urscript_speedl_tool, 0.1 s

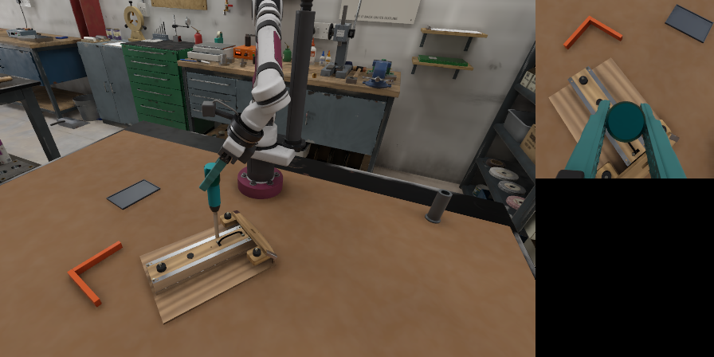R -122 350 516, -55 83 8, 14 0 99, 34. Camera 599, 2 55 83, 100 -4 0

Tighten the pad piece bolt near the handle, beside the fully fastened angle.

speedl(in_tool([-0.002, -0.006, 0.010, 0.00, 0.00, 0.00]), a=5)
rq_move(175)
